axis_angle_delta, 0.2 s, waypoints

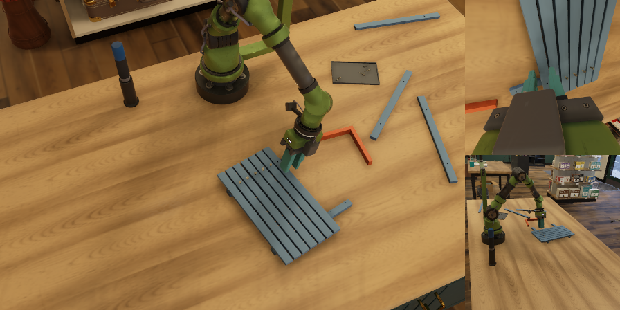R 385 43 50, 7 -29 -95, 16 -94 30, 27. Camera 1026 -385 1171, -53 22 -82, 38 92 -1

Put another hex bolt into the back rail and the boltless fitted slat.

position: -1.7 1.9 1.5; rotation: 0.23 -0.39 -0.89 5.6; gripper: 1.1
